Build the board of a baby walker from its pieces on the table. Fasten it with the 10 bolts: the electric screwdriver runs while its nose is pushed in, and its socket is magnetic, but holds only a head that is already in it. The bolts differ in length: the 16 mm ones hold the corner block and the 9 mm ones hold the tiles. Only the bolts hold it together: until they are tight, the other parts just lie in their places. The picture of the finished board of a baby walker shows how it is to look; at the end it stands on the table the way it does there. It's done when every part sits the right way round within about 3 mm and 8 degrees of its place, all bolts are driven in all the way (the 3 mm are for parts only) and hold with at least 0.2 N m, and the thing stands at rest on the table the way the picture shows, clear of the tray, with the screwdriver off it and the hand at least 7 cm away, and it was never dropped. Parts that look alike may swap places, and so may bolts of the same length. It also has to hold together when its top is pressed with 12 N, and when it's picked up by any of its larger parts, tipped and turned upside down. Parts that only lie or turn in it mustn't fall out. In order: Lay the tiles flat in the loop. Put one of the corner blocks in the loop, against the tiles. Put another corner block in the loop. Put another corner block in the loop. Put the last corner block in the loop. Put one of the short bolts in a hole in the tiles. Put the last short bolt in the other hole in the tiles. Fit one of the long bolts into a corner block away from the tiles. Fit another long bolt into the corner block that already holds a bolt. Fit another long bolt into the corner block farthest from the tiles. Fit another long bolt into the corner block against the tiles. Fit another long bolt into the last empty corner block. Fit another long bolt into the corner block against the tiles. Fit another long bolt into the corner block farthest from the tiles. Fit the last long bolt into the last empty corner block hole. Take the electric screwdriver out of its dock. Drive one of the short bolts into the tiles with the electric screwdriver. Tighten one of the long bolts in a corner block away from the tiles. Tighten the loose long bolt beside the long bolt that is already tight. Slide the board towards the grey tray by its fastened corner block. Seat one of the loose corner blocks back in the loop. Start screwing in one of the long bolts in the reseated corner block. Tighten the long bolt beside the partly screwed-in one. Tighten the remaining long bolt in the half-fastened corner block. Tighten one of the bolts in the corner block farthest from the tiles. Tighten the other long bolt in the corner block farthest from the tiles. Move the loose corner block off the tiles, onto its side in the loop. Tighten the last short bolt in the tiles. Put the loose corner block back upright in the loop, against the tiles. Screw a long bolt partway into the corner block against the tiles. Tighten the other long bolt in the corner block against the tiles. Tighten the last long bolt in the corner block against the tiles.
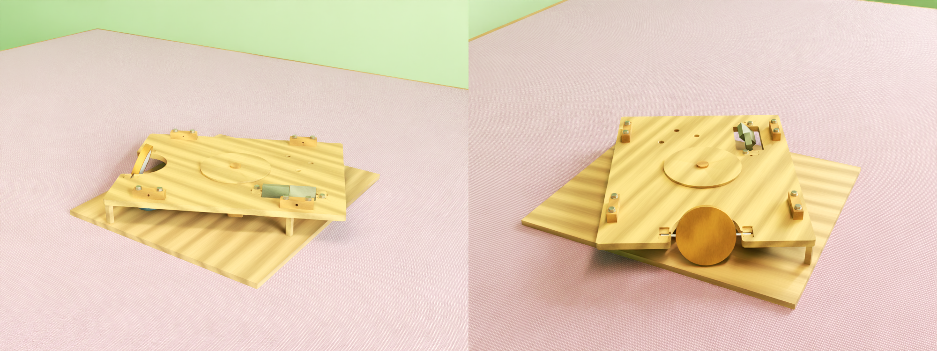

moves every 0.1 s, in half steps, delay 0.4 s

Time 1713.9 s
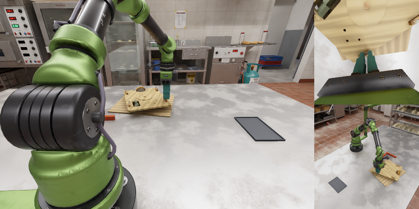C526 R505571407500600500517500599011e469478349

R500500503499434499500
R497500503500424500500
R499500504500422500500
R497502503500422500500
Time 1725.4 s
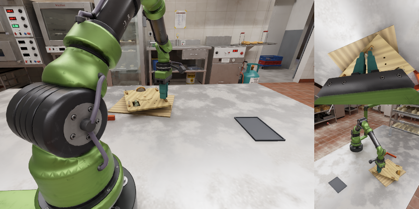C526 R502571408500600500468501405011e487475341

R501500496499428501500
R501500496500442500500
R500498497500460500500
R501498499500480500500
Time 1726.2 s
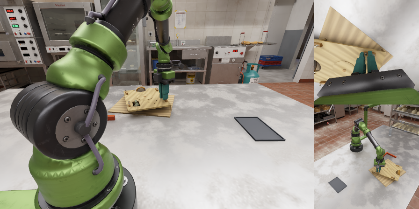C526 R502571406500600500563500422011e493476339

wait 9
R500500500500500500497
R500500500500500500508
hold
R500500500500500500497
hold
hold
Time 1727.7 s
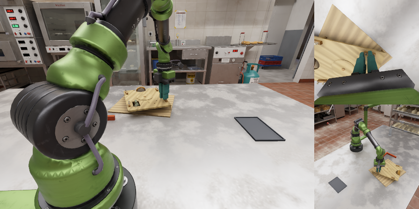C526 R502571407500600500565500424011e494476339

hold
hold
R500500500500508500500
R500500500500524500500
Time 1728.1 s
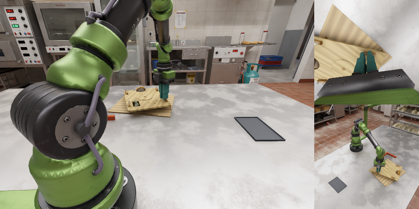C526 R502571407500600500565500424007e494476339

R500500503500542500500
R499502504500562500500
R499500504500574500500
R499500504500578500500
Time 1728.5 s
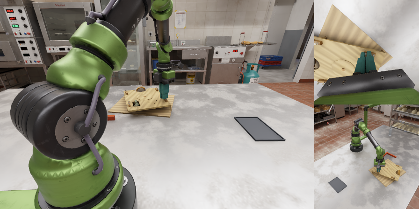C526 R502571407500600500564500423006e493476339

R499500504500578500500
R500502506500578500500
R500502506501576499500
R502500504501576499500
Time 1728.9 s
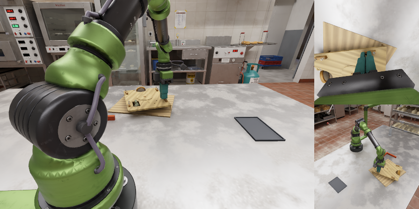C526 R502571407500600500526500404006e491476340

R502500504500578500500
R502500504501578501500
R503500506501576501500
R504500504500576500500
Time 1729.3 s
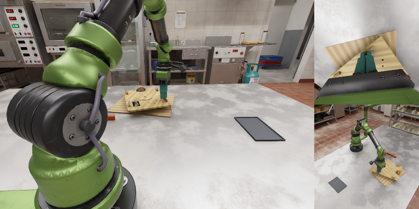C526 R502571408500600500470500405006e487476341

R504500504501578499500
R504500501501578499500
R504500501500578500500
R506500500500578500500
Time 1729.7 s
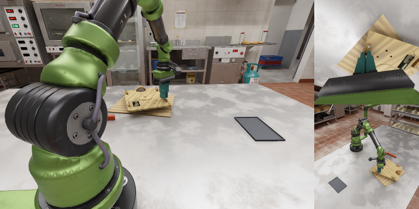C526 R502571409500600500428500431006e484476343

R506500500501576499500
R506500500501576499500
R506500500500578500500
R504500498500578500500
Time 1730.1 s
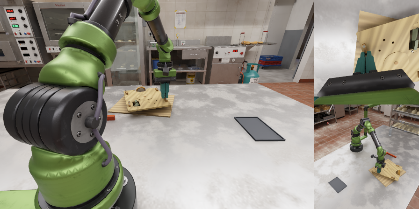C526 R503571409500600500401500488006e480476345

R503502497501578499500
R503502497501578499500
R504502496500578500500
R503502494500576500500
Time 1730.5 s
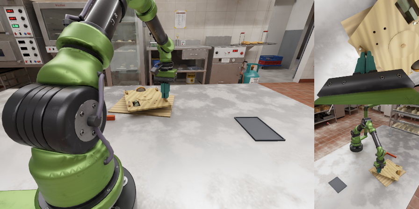C526 R504571409500600500410500544006e477477346

R501502496500576500500
R501500496500578500500
R501500496500570500500
R503502497500554500500
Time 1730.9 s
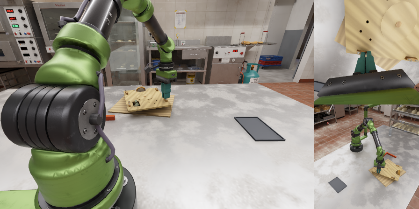C526 R505571408500600500449500586006e473477347

R503502497500534500505
hold
hold
R503500500499500499500
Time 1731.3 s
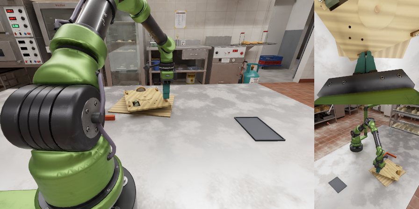C526 R505571408500600500501500600006e469477348

hold
R499500501
R499500501501490499500
R499500501500474500500
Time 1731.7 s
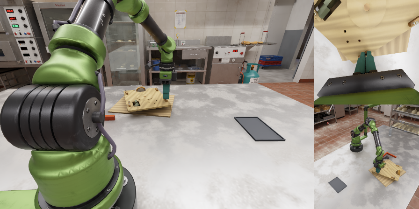C526 R505571407500600500517500599006e469478348

R500500503500456500500
R500500503500438500500
R499498504500426500500
R499500504500422500500
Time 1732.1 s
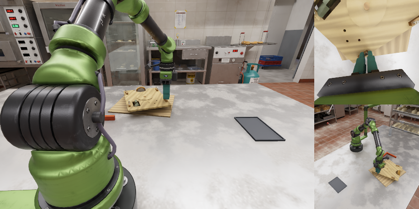C526 R505571407500600500515500599011e468478348

R499500504500422500500
R497500503500424500500
R497500503500424500500
R497500503500422500500
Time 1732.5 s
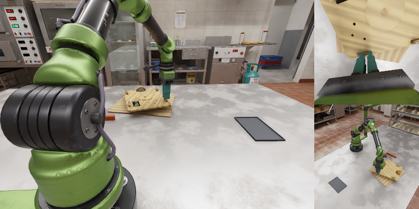C526 R505571408500600500473500596011e472477348

R497498503500422500500
R496498502500422500500
R496500502500422500500
R497502500499424499500
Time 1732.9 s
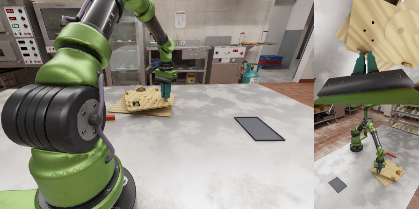C526 R504571409500600500425500566011e476477346

R496500499499424499500
R496498499500422500500
R497498500500422500500
R496500499500422500500
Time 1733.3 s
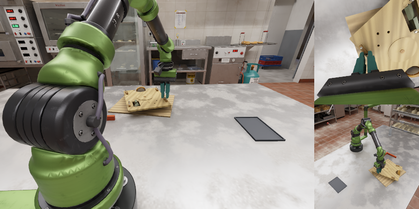C526 R504571409500600500401500514011e479476345

R494500497500422500500
R496500496500424500500
R497502497500424500500
R498502496500422500500
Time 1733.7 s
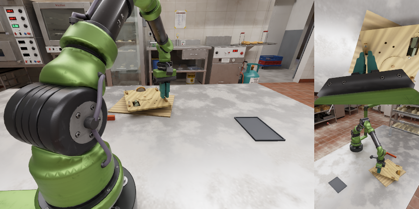C526 R503570409500600500406500465011e482476344

R498500496500422500500
R500498494500422500500
R501500496500422500500
R501500496499422499500
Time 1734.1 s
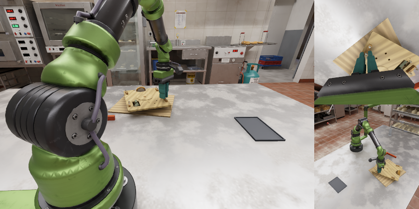C526 R502571409500600500446500416011e486476342

R501500496499424499500
R501498496500424500500
R501498496500432500500
R503498497500446500500
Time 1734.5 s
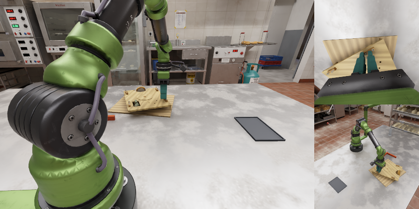C526 R502570408500600501501501400011e489475340

R501500499500466500500
R500500500500484500500
hold
R500500500
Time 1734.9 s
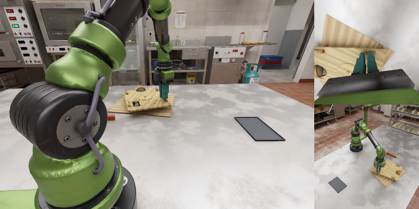C526 R502570407500600500552500415011e492476339

hold
hold
hold
hold
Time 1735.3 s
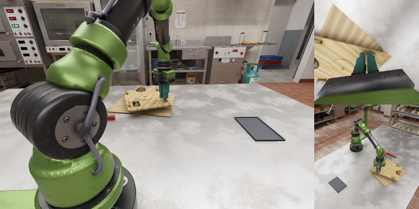C526 R502570406500600500565500424011e493476338

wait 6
R500500500500500500497
hold
hold
hold
R501500499500500500497
hold
hold
hold
R500500500500506500500
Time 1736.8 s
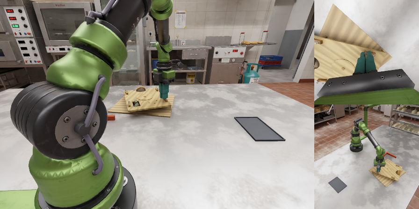C526 R502570407500600500565500424006e493476338

R500500500500520500508
R500502503500538500500
R500502503499558501500
R500502503500570500500
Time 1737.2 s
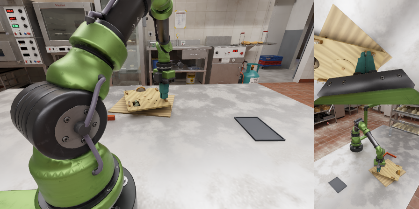C526 R502570407500600501565500424005e494476338

R500502503499576499500
R500502503499578499500
R500502503500578500500
R502502504500578500500
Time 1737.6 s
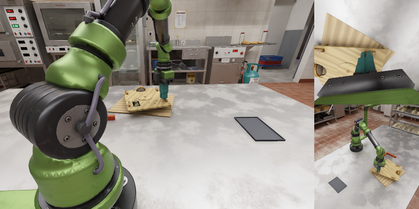C526 R502570407500600500543500410005e492476339

R503502503500578500500
R503502503500578500500
R503504503500578500500
R503504503499578499500
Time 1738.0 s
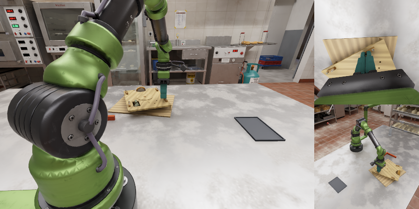C526 R502570408500600500488500401005e488475341

R504502501499578499500
R504502501500578500500
R504502501500578500500
R504502501500576500500
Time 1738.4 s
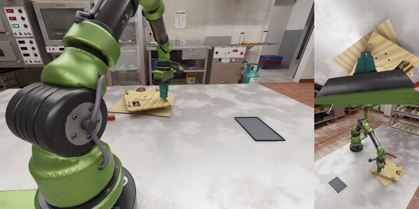C526 R502570409500600500436500423005e485476342

R504502501500576500500
R503504500500578500500
R504504498500578500500
R504504498500578500500
